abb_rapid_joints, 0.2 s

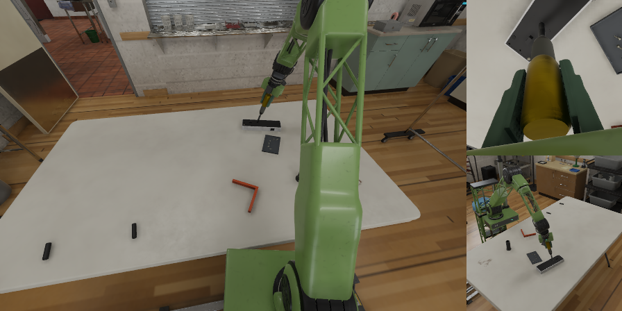R joints 1 41 91 20 47 22, 931 46 186, 5 25 -97, -60 -77 -23, 34. Torso joints 587. Base. Head 2 48. Camera 19 197 747, 67 2 -74, 3 -100 0
MoveAbsJ [0.9,41.1,91.4,19.7,47.0,22.4], vmax, fine, tool0;
g_MoveTo 33.9;
Set_torso [586.9];
Set_base [0.0,0.0,0.0];
Set_head [1.9,47.9];

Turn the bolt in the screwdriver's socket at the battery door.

MoveAbsJ [0.9,41.1,91.4,19.6,47.0,22.4], vmax, fine, tool0;
g_MoveTo 0.0;
